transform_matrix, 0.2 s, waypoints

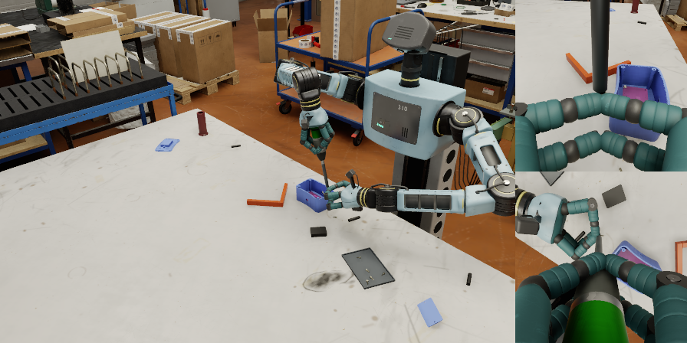R 449 -29 267, -6 21 -98, 51 -83 -21, 0, tips 21 -3 125, 19 8 128, -19 7 127, -19 -13 130. L 441 2 107, 17 -94 -29, -98 -17 0, 0, tips 19 4 108, 19 -4 108, -19 -6 109, -19 6 109. Base. Camera 1330 863 929, -50 -70 -51, -79 61 -6
right matrix: 0.856 0.514 -0.055 0.449 0.513 -0.832 0.210 -0.029 0.062 -0.208 -0.976 0.267; gripper: 0.000; thumb: 0.021 -0.003 0.125; index: 0.019 0.008 0.128; middle: -0.019 0.007 0.127; ring: -0.019 -0.013 0.130
left matrix: 0.049 -0.985 0.166 0.441 -0.289 -0.173 -0.942 0.002 0.956 -0.002 -0.293 0.107; gripper: 0.000; thumb: 0.019 0.004 0.108; index: 0.019 -0.004 0.108; middle: -0.019 -0.006 0.109; ring: -0.019 0.006 0.109
base: 0.000 0.000 0.000

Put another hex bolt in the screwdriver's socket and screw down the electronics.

right matrix: 0.621 0.782 -0.045 0.449 0.772 -0.601 0.207 -0.031 0.135 -0.163 -0.977 0.266; thumb: 0.018 0.009 0.118; index: 0.019 -0.021 0.108; middle: -0.019 -0.021 0.107; ring: -0.019 0.022 0.106
left matrix: 0.049 -0.985 0.166 0.441 -0.290 -0.173 -0.941 0.002 0.956 -0.002 -0.294 0.108; thumb: 0.019 0.003 0.107; index: 0.019 -0.002 0.106; middle: -0.019 -0.001 0.106; ring: -0.019 0.001 0.106
